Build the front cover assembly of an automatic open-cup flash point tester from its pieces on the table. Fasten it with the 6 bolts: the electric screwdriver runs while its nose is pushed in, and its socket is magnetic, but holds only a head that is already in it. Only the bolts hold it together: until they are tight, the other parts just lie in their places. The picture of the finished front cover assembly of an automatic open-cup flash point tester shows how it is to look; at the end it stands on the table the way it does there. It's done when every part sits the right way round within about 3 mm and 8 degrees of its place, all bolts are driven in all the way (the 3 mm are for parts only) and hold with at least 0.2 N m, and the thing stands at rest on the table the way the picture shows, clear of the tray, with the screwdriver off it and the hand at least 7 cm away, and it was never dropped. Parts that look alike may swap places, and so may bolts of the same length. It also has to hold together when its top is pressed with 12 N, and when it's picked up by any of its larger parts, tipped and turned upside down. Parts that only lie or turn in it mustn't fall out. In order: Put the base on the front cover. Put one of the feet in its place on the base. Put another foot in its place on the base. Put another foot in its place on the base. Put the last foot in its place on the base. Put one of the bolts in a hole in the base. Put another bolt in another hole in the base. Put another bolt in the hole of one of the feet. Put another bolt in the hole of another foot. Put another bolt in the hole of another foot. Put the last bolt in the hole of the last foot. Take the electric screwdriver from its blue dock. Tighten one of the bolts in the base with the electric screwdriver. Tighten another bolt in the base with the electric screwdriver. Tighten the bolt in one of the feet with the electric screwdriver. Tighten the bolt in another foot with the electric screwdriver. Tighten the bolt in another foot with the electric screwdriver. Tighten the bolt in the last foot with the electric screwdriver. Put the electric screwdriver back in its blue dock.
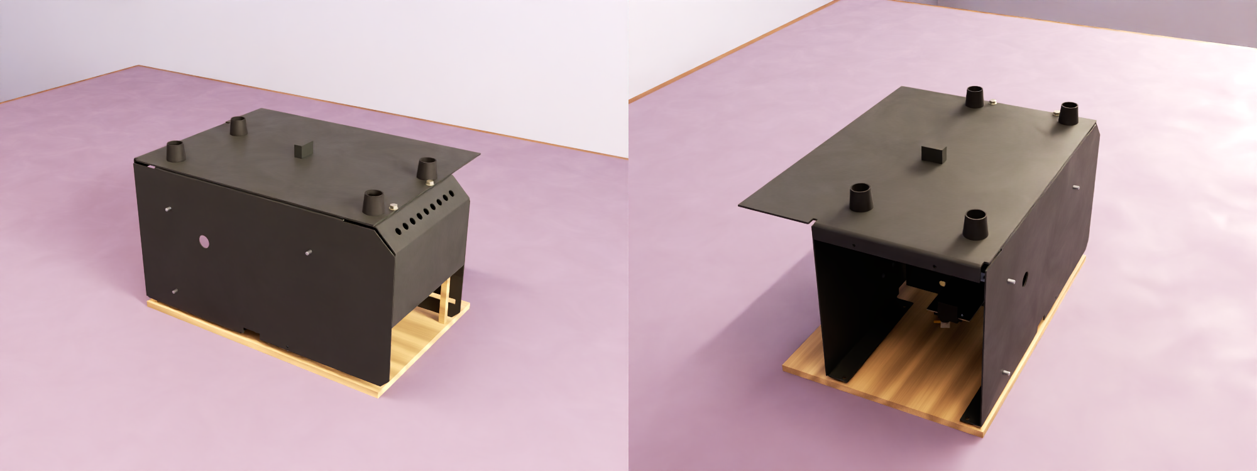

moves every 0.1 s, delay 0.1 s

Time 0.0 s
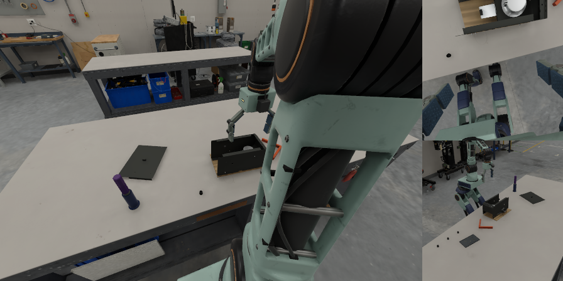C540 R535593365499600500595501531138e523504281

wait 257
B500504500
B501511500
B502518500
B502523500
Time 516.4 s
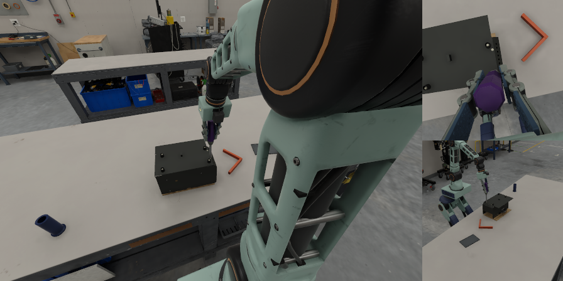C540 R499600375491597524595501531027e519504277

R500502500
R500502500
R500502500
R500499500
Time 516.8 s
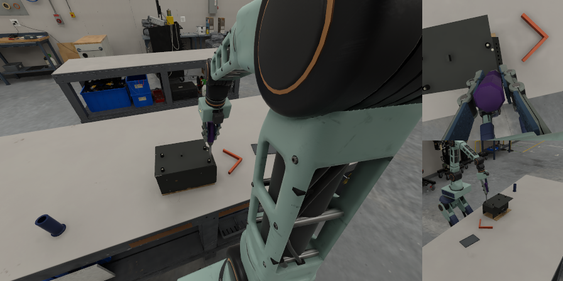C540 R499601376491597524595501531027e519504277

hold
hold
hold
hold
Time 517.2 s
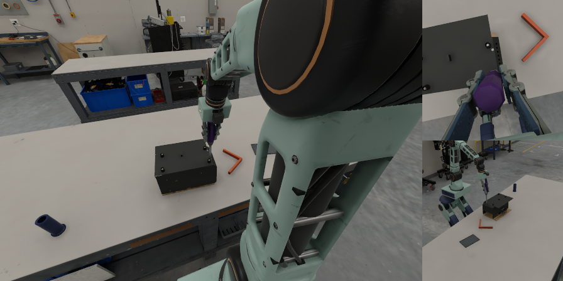C540 R499601376491597524595501531027e519504277

hold
hold
hold
R500502500
R500504499
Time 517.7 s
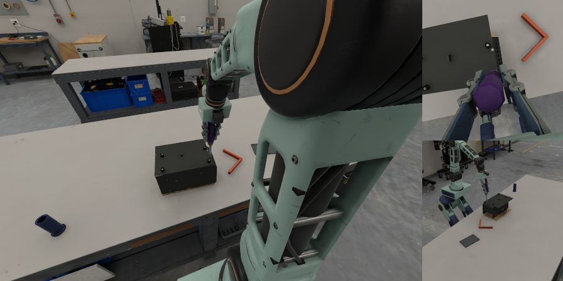C540 R499601376491597524595501531027e519504277

R500506499
hold
hold
hold
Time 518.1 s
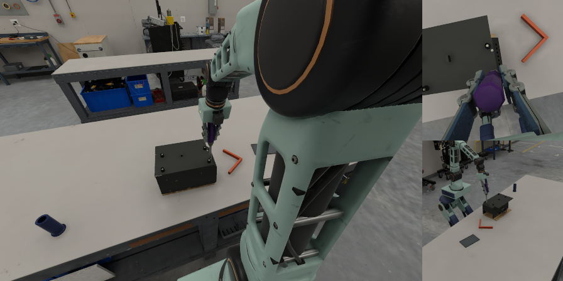C540 R499602376491596525595501531027e519504277

hold
R497505499
hold
hold
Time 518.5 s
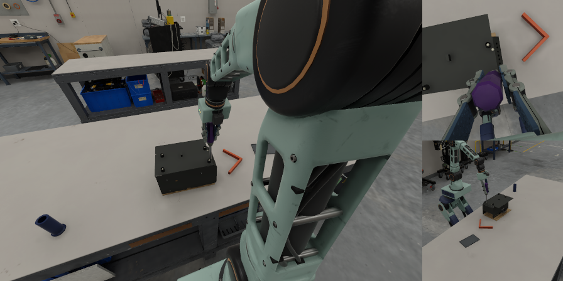C540 R499602376491597524595501531027e519504278

hold
hold
R500505500
R502506499
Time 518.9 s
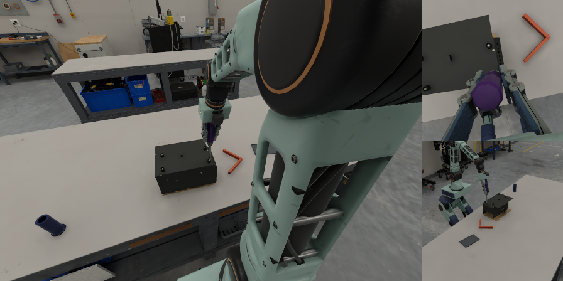C540 R499602376490596525595502531027e519504278

hold
hold
hold
hold
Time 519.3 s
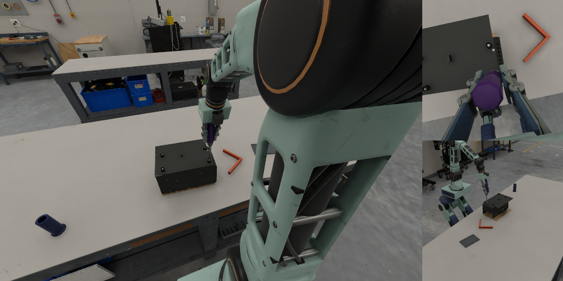C540 R499602376490596525595502531027e519504278

hold
hold
hold
hold
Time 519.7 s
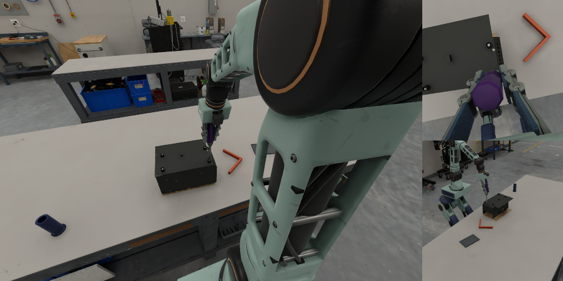C540 R499602376490596525595502531027e519504278

R501506498
hold
hold
hold
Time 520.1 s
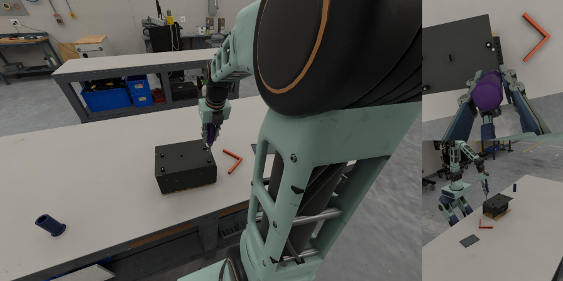C540 R499602376490596525595502531027e519504278

hold
hold
hold
hold
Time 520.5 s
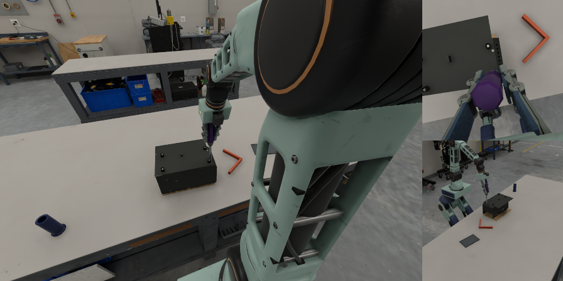C540 R499602376491596525595501531027e519504278

hold
hold
hold
hold
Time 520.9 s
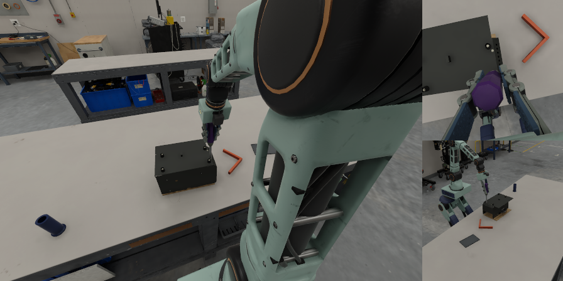C540 R499602376491596525595501531027e519504278

hold
hold
hold
hold
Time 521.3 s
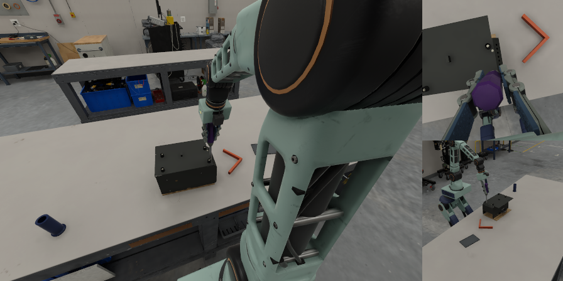C540 R499602376490596525595501531027e519504278

hold
hold
hold
hold
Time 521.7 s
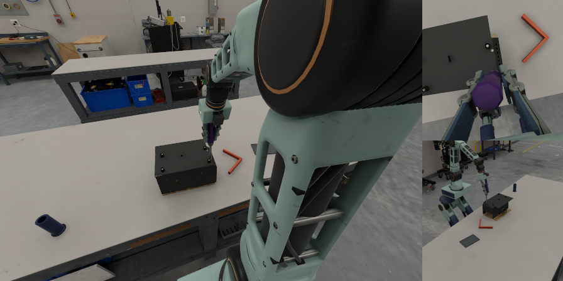C540 R499602376491596525595501531027e519504278

R499506500
hold
hold
hold
